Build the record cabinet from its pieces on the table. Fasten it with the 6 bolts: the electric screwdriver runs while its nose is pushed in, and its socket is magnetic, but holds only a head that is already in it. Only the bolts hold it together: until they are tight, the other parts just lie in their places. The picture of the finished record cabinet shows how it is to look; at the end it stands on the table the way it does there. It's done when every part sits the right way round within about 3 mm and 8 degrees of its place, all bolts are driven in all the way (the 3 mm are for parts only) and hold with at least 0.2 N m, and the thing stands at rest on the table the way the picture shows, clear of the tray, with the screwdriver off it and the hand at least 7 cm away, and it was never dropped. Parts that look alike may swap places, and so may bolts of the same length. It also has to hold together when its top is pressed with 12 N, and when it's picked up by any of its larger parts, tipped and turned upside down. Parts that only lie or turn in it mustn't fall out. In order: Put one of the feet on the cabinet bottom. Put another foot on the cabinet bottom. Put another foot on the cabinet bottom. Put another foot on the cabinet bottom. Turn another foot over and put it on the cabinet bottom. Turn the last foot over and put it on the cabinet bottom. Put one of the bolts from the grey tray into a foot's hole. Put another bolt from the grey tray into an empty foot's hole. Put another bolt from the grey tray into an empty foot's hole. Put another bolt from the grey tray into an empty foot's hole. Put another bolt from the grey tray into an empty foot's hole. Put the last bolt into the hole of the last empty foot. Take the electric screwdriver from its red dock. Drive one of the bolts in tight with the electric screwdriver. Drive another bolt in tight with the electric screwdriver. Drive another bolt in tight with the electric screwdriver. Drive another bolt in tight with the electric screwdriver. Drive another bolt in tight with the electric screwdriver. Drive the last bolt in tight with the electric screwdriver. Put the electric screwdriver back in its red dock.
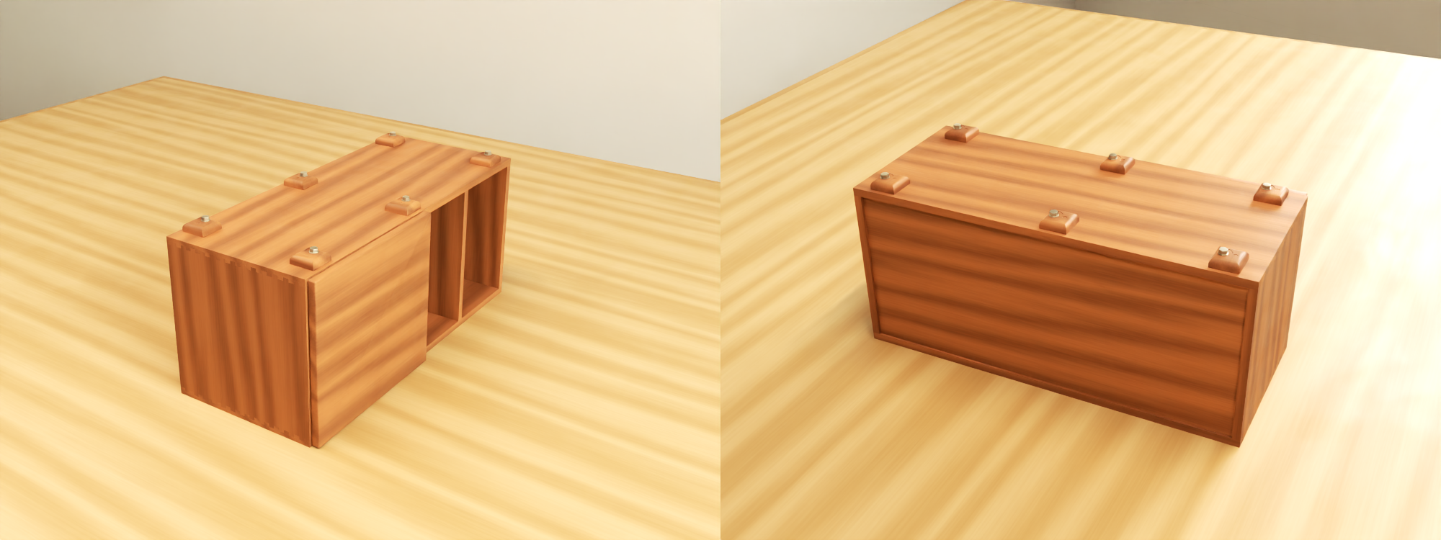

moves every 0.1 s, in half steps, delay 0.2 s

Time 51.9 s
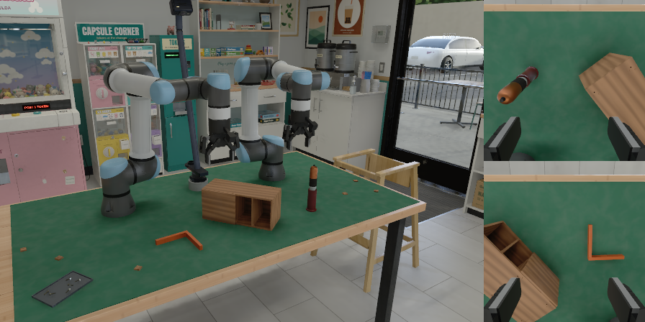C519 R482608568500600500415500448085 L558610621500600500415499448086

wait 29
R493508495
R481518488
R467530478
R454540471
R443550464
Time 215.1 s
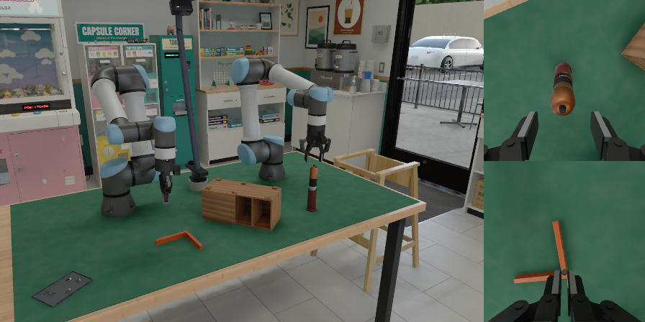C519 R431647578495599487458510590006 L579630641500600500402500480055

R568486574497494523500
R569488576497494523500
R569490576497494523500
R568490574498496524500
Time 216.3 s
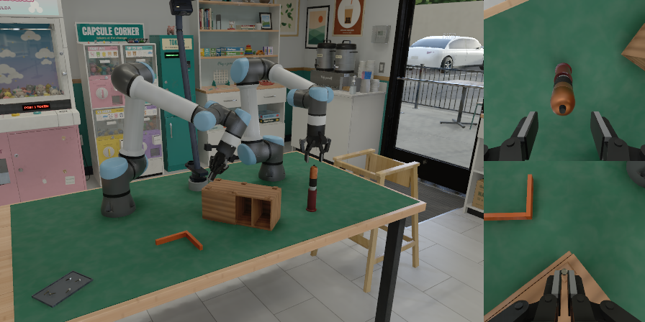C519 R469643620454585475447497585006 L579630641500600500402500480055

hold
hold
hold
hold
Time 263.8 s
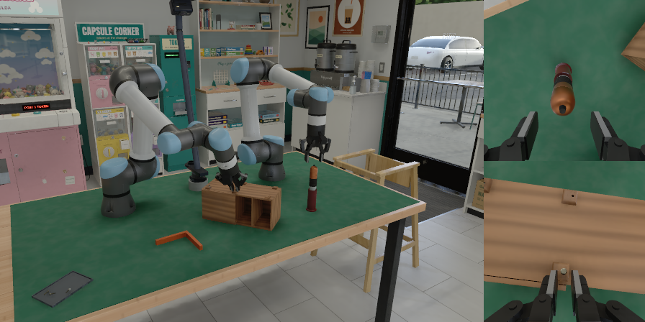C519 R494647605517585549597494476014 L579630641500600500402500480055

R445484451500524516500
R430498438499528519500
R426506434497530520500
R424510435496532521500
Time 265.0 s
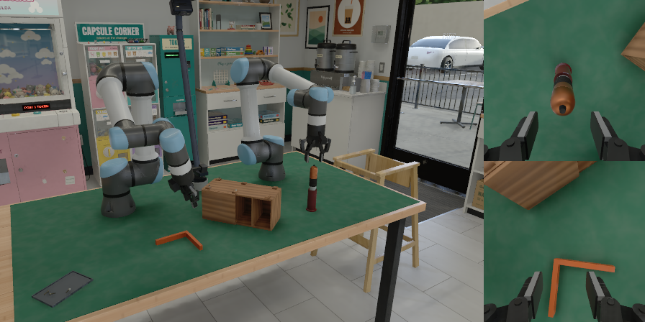C519 R452647568513593535560521423044 L579630641500600499402499480055

R423518433494534517500
R427520436494534517500
R427520436495534515500
R425520432494534513500
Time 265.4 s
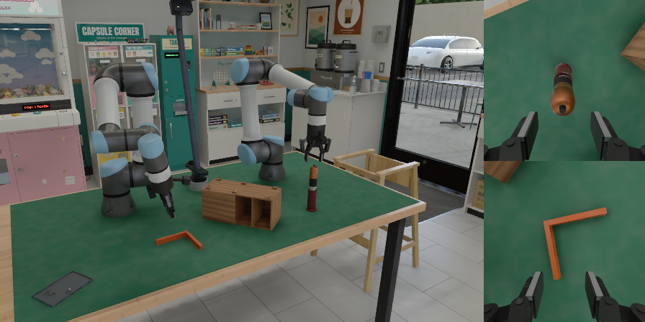C519 R436651554510595530536524410044 L579630641500600499402499480055

R426520434494534513500
R426522434495536515500
R426522434494536513500
R426520434493536511500
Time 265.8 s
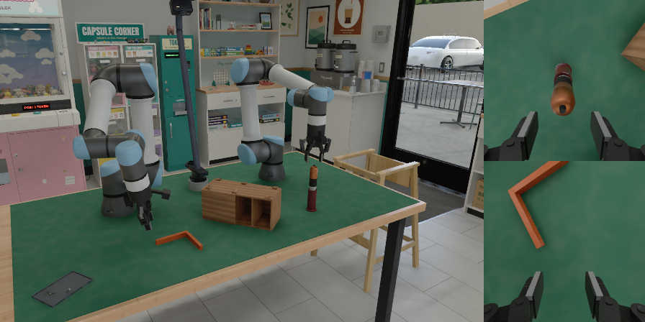C519 R420655540509597524509523403044 L579630641500600499402500480055

R424522435493536511500
R427522436493536511500
R427524436493536511500
R426526434492536509500
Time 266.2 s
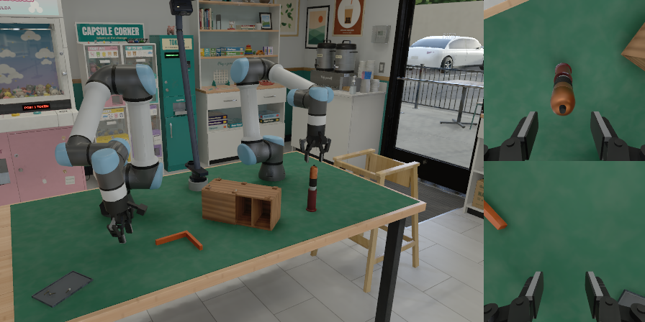C519 R403660526507598518480519404044 L579630641500600499402500480055

R426526434493536508500
R426524434493536508500
R426526434492536509500
R429528437491536508500
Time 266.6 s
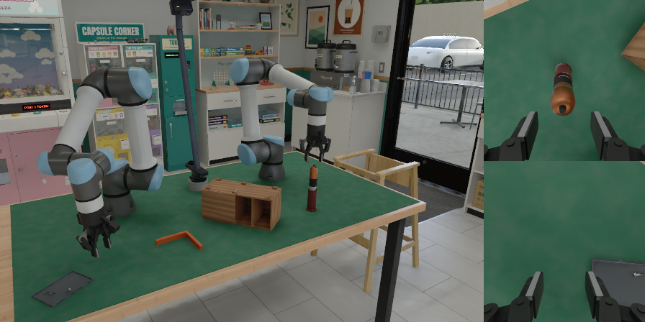C519 R387665512504599512454512412044 L579630641500600499402500480055

R427530436490536506500
R429530439491534505500
R436530444491532505500
R445532451493530504500
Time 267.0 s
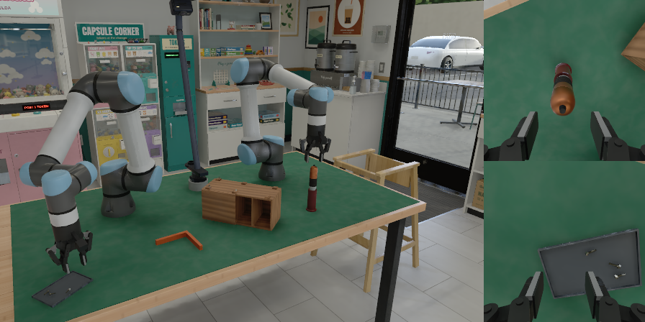C519 R372671499502600505432505427044 L579630641500600499402500480055

R460530463493524504500
R471530473495518503500
R485524486497510502500
R494520494
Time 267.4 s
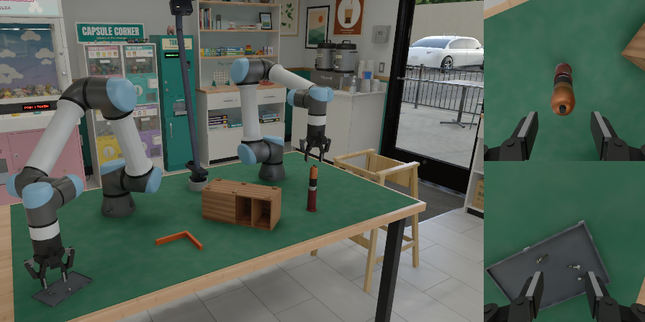C519 R361677489500600501418501442044 L579630641500600499402500480055

R502512499
hold
hold
R500500500
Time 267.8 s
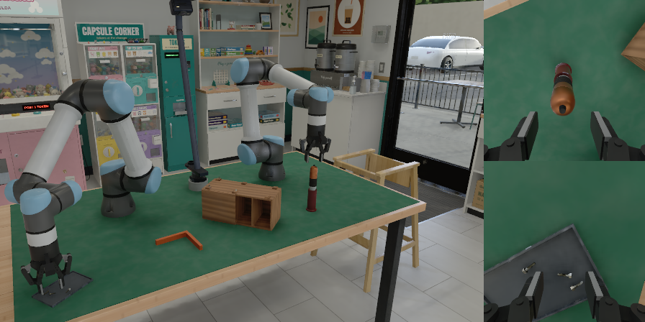C519 R359681488500600500417500445044 L579630641500600499402500480055

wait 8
R500502500500500500480
R499504498500498500500
R499508498500494500500
R500510500500492500500
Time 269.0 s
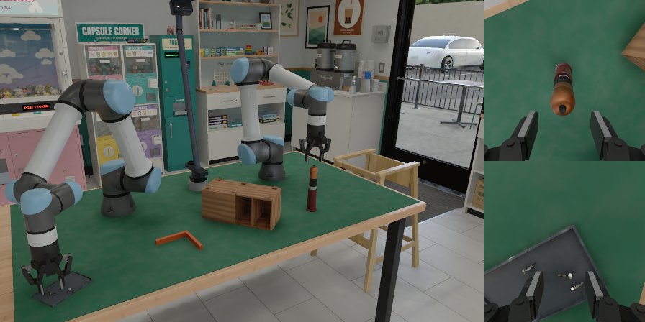C519 R359681488499600500417500445033 L579630641500600500402500480055

R500510500500494500500
R500508500
R500506500
R500506500
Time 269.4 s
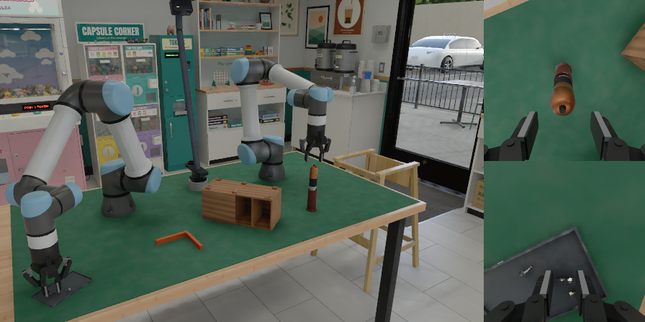C519 R359683487499600500419500441024 L579630641500600500402500480055

R500506500
R500506500
R500504500
R500504500
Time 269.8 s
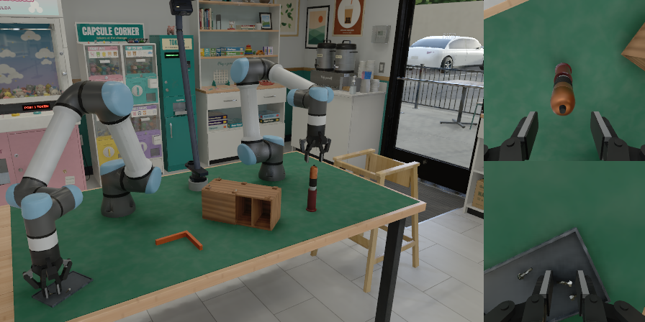C519 R359684487499600500419500441024 L579630641500600500402500480055

R500504500
R500506500
R500500500
hold
hold
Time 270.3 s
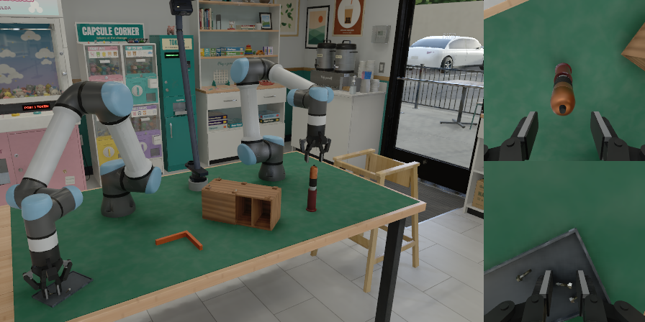C519 R359685487499600500419499441025 L579630641500600499402500480055

hold
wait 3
R500500500500500500496
hold
R500500500500500500495
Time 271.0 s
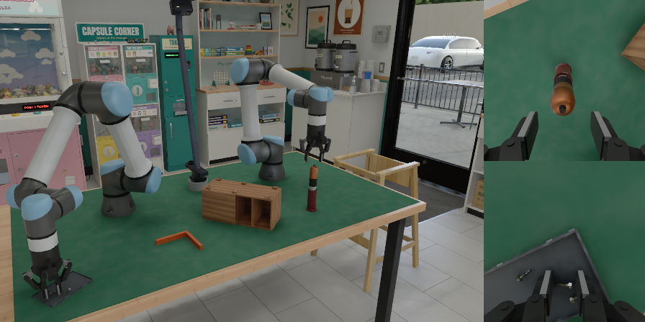C519 R359685487499600500419500441024 L579630641500600500402500480055

hold
R500500500500500500495
hold
R500500500500500500493
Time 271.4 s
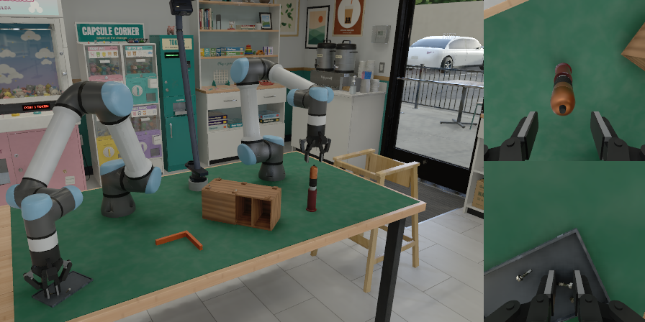C519 R359685487500600500419500441017 L579630641500600500402500480055

R500500500500500500504
R500496500
R500484500
R502480499
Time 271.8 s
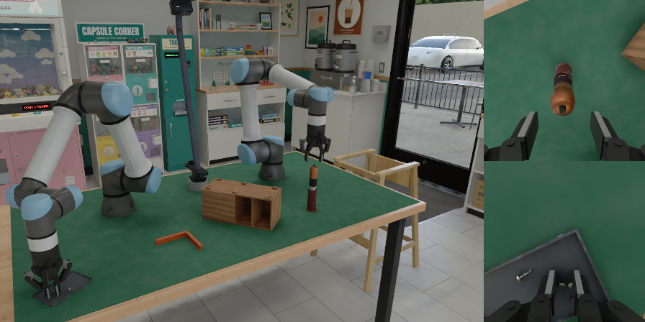C519 R359685487500600500419500441016 L579630641500600500402500480055

R503488498
R505498497500502500500
R509500495500504500500
R510500494500504500500
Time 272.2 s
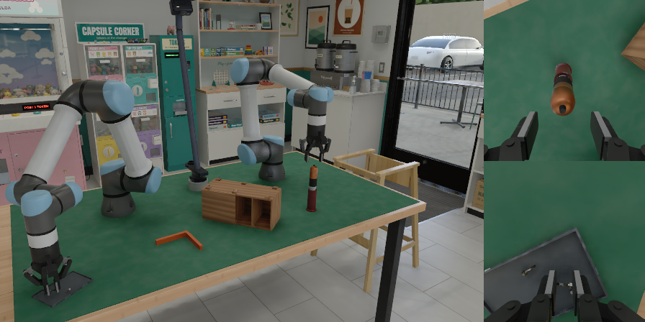C519 R360682487500600500419500441016 L579630641500600500402500480055

R511500496500504500500
R511498496500504500500
R509498495500504500500
R505502497
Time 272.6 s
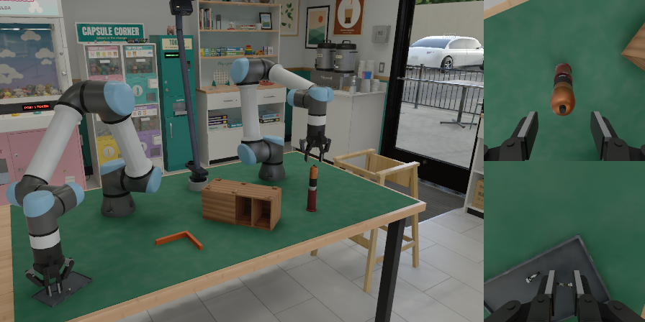C519 R362682486500600500417500444016 L579630641500600500402500480055

R502510499
R500514500
R500512500
R500508500
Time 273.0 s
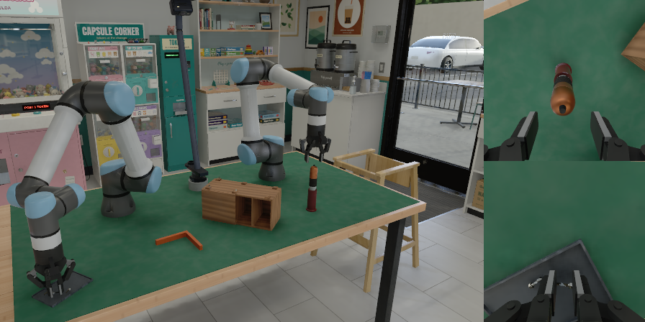C519 R363683486500600500417500445016 L579630641500600500402500480055

R500506500
hold
hold
hold
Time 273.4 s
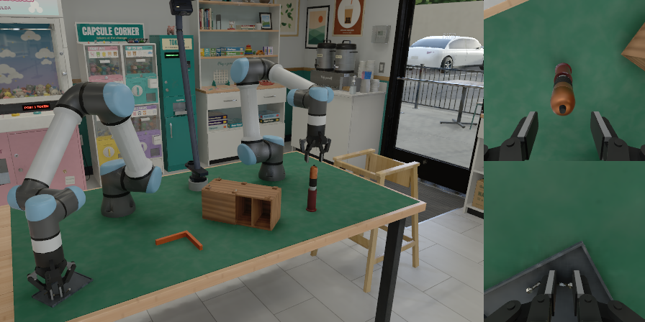C519 R363685486500600500417500445016 L579630641500600500402500480055

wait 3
R500500500500500500515
R500500500500500500508
hold
R500492500
R502482499500502500500
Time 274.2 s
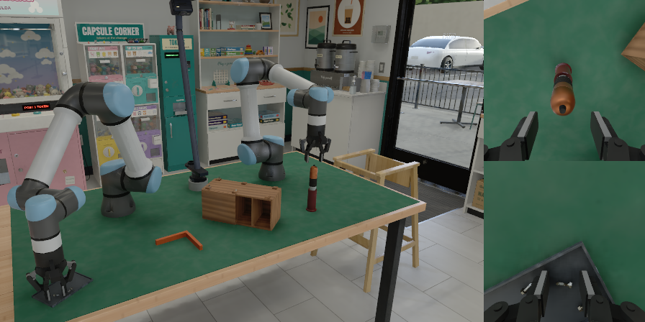C519 R363685486500600500417500445031 L579630641500600500402500480055

R502480499502512495500
R501488502507524489500
R498494501514538485500
R498496501519548480512
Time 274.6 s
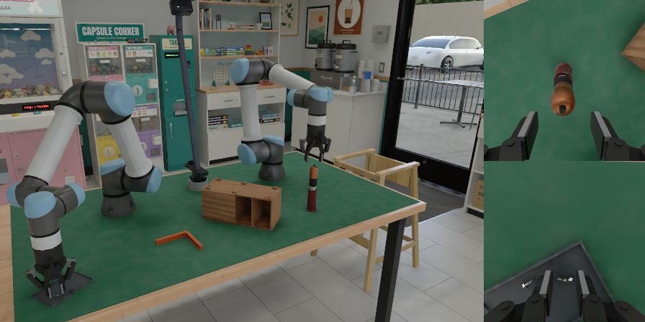C519 R363682486501600500415501448024 L579630641500600500402500480055

R497496502523552480500
R496496500528552480500
R496494500529550481500
R496494500531552482500
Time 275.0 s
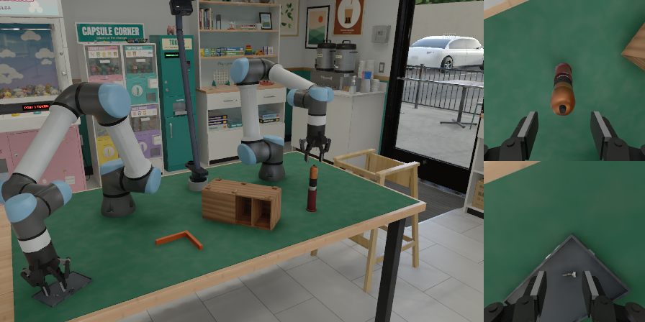C519 R363681486515598510404517479036 L579630641500600499402500480055

R496496500532550484500
R496496500536548486500
R496496500537546488500
R497496499540546489500
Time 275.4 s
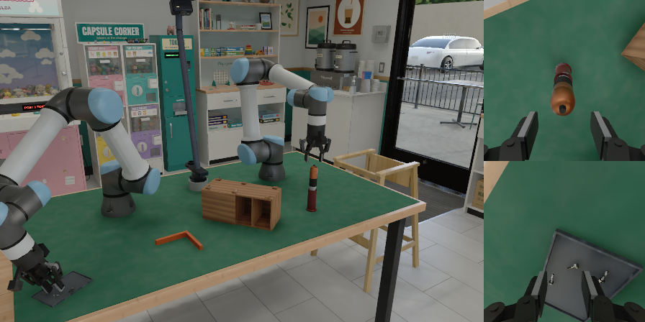C519 R362680486534591522407529522036 L579630641500600499402500480055

R496496500542544490500
R496498500543542491500
R496498500540536493500
R496500500538530494500
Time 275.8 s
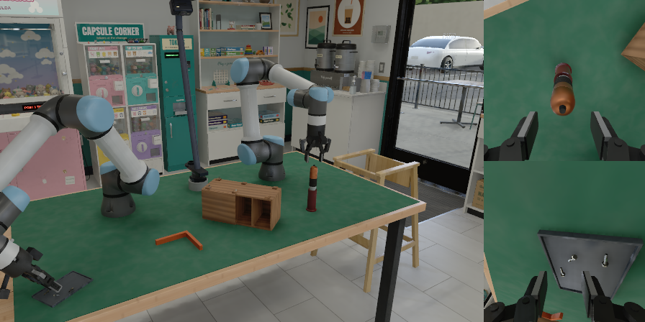C519 R361679486550580533423523559036 L579630641500600499402500480055

R497500499532524496500
R497502499526520497500
R498506501518512499500
R500514500
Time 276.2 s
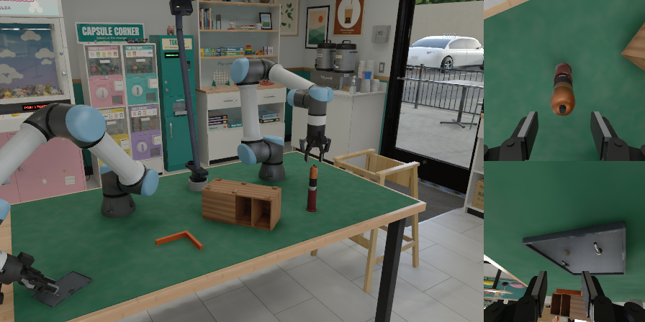C519 R361679486561568540440506580036 L579630641500600499402500480055

R500514500
R500506500
hold
hold
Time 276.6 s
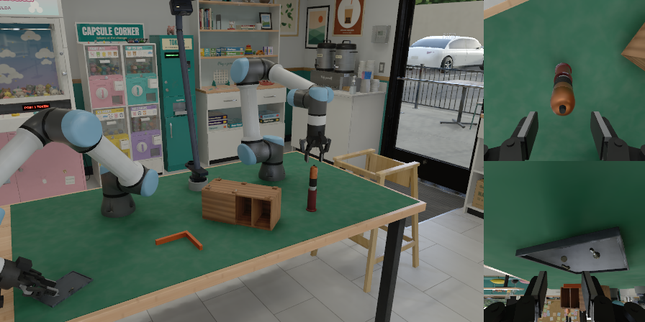C519 R360681486564565542445500583036 L579630641500600500402500480055

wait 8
R500500500500500500476
R500504500
R500508500500498500500
R501510502
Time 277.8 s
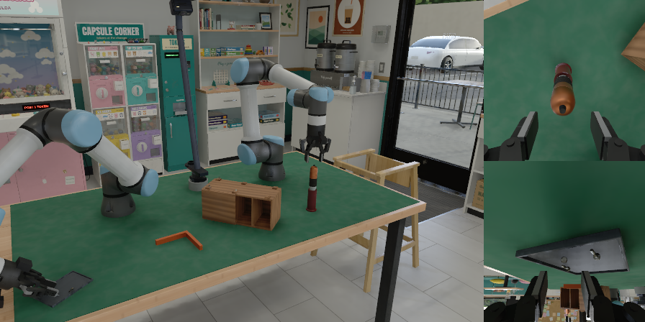C519 R361681486564565542445500583026 L579630641500600500402500480055

R501508502500498500500
R500506500
R500506500
R500506500
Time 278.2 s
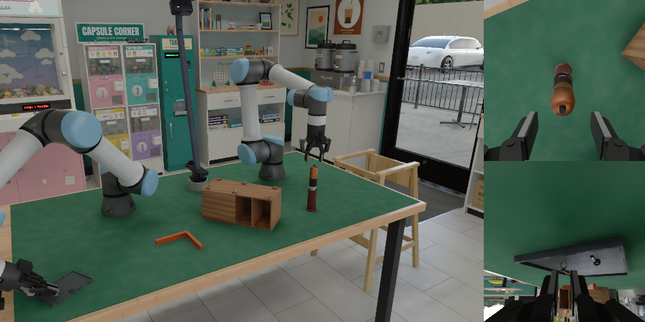C519 R361682486563565543444500583012 L579630641500600500402500480055

hold
R499504498
R499504498
R500506500
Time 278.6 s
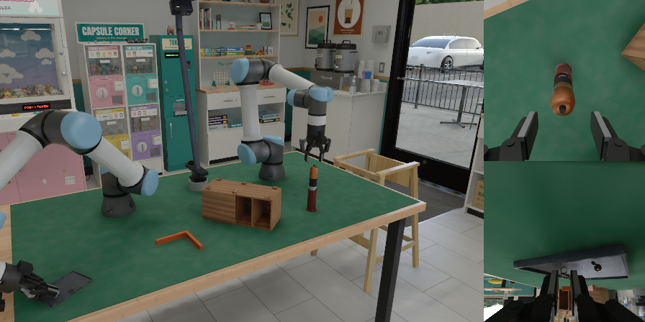C519 R361684486563565543444500583012 L579630641500600500402500480055

R500506500
R500500500
hold
hold
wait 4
